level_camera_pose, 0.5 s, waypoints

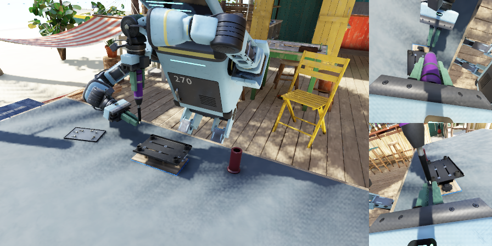R -179 463 865, 84 29 -45, -47 0 -88, 11. L -161 308 855, 0 100 0, 48 0 88, 33. Base. Camera 566, 2 47 88, 100 -4 0
R455616466584529455453500412011 L460577464500600500548500588033 B500500500

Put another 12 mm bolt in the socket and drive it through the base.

R448617470582537456467468411011 L475579444500600500548500588000
